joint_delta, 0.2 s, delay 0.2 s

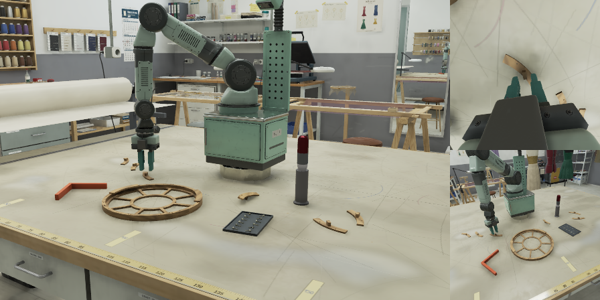R joints 51 51 0 128 -9 2 -66, 222 -305 36, 0 0 -100, 40 -92 0, 26. Camera 1460 827 465, -83 -52 -22, -53 85 0

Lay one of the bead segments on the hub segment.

R482520493488505492508491
